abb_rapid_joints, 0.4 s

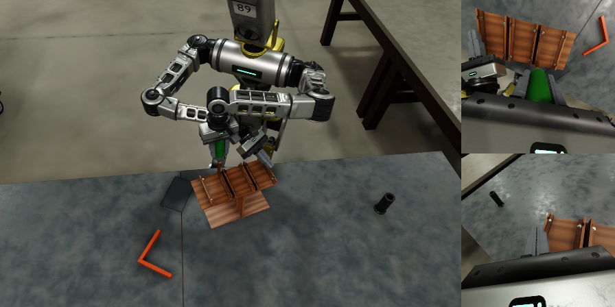R joints 80 13 -95 113 -143 41 51, 361 185 980, 28 81 -52, 94 -33 0, 0. L joints 112 15 -93 82 -72 97 108, 457 31 1093, 4 3 -100, 67 -75 0, 33. Torso joints 402. Base. Camera 1042 269 1880, -59 -20 -78, -36 93 3
T_ROB_R: MoveAbsJ [80.5,12.7,-94.8,113.5,-143.2,40.6,51.2], vmax, fine, tool0;
T_ROB_R: g_MoveTo 0.0;
T_ROB_L: MoveAbsJ [112.5,15.0,-93.4,81.6,-71.7,96.5,108.4], vmax, fine, tool0;
T_ROB_L: g_MoveTo 32.8;
Set_torso [401.8];
Set_base [0.0,0.0,0.0];

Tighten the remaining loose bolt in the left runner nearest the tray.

T_ROB_R: MoveAbsJ [80.5,12.4,-95.4,112.9,-142.4,40.8,51.0], vmax, fine, tool0;
T_ROB_R: g_MoveTo 5.0;
T_ROB_L: MoveAbsJ [112.1,15.3,-93.6,82.0,-72.0,96.2,108.4], vmax, fine, tool0;
T_ROB_L: g_MoveTo 0.0;
Set_base [0.0,0.1,0.0];
